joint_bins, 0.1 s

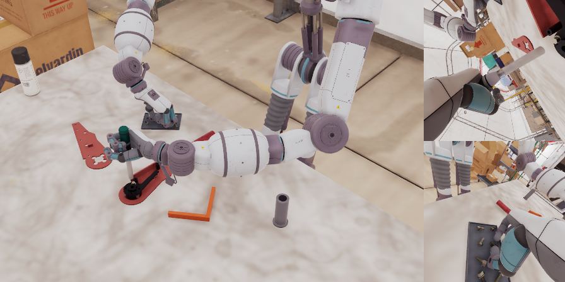R joints 46 64 -67 102 -79 56 98, 457 -286 766, 0 1 -100, -20 98 1, 5, tips 24 40 133, 27 77 135, 9 54 93. L joints 46 16 -44 77 -54 30 2, 811 -131 971, 88 -48 2, 48 87 -9, 0, tips 47 -76 128, 30 -50 81, 8 -50 80. Torso joints 546. Base. Camera 1337 900 1970, -52 -54 -66, -70 71 -3

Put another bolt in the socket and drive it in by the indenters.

128 128 128 128 128 128 128 13 128 128 128 128 128 128 128 128 128 128 128 128 128 128 128 128 0 128 128 128 128 128 128 128 128 128 128 128 128 128
